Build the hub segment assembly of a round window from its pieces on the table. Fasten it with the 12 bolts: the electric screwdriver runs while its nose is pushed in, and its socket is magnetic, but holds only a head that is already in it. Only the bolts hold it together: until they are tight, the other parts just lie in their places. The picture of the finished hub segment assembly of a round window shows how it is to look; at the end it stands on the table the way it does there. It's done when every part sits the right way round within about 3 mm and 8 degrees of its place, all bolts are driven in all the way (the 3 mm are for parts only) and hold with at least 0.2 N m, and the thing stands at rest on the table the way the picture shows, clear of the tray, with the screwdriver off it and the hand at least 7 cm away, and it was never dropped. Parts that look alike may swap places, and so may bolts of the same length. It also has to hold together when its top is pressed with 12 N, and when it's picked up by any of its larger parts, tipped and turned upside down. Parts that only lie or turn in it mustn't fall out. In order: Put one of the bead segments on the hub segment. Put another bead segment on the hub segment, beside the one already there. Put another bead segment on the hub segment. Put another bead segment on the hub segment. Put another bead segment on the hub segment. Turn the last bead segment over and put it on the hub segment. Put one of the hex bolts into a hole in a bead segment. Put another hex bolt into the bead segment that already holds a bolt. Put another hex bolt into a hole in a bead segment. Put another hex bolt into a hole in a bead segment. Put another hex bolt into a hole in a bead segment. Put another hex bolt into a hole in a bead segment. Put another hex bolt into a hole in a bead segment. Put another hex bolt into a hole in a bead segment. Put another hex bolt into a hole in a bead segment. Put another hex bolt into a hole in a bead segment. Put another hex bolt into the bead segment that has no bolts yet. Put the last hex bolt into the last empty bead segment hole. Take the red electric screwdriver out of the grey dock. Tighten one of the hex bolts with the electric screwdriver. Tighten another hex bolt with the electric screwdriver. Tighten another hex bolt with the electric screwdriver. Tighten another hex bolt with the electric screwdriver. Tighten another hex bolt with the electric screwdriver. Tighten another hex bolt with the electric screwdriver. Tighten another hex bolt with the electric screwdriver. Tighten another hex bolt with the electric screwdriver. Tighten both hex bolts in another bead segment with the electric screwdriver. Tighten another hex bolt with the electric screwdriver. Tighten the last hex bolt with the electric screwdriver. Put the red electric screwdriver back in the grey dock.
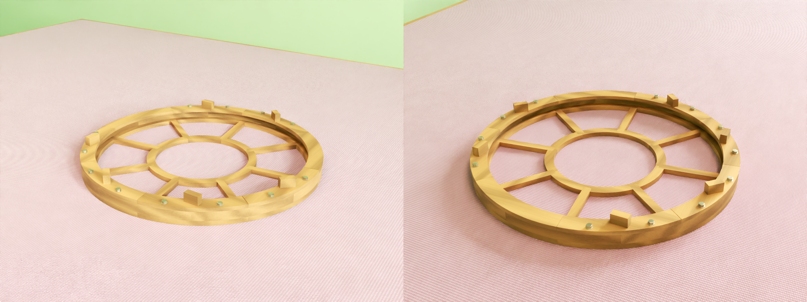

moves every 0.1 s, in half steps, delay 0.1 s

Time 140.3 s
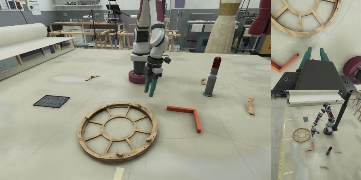C529 R517586400490599505442490581030

R576488580525456501500
R574490579525452501500
R573488581523450500500
R577488578521446501500
R579488575518444501500
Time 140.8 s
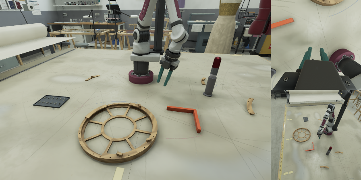C529 R536583420482597518415476547030

R586492567514442499500
R591496562512442496500
R596502557509444493500
R599506557505448491500
R600508555504452489500
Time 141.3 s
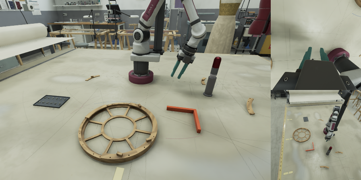C529 R558582434475596514403474503030

R601508553504454486500
R605512551501458482500
R607514550501462479500
R609514551501466479500
R609514551501468479500
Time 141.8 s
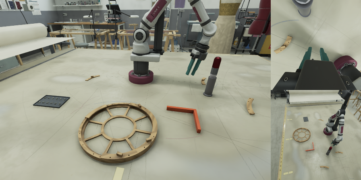C529 R584584447482598506407485466030

R606516549500470477500
R601518546500472477500
R588518541501478479500
R568518534501484482500
R545516522503490488500
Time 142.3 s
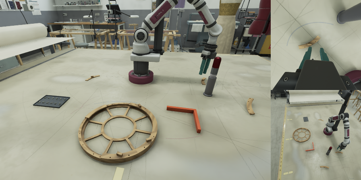C529 R610589460498600503417500445030

R525510513502494492500
R511504504
R503502502
hold
hold
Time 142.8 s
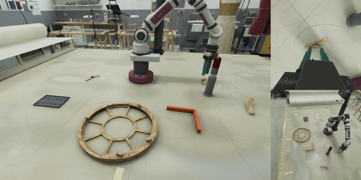C529 R613590461501600504418503442030

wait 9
R500504500
R502508501
R502518501
R500528500
R498534499
